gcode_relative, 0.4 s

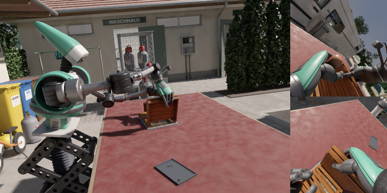R 630 14 162, 4 38 -92, 42 -85 -33, 0, tips 26 43 125, 20 66 123, 3 48 125, -12 55 121, -28 103 103. L 651 100 197, -15 -99 1, -99 15 1, 16, tips 15 -31 124, 21 -63 126, 4 -63 125, -13 -63 121, -27 -65 109. Base. Camera 358 -1144 481, 12 97 -22, 99 -14 -9

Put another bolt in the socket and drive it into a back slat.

T2 G91 G1 X0.2 Y-5.2 Z0.0 A0.0 B0.0 C0.0 S16.0
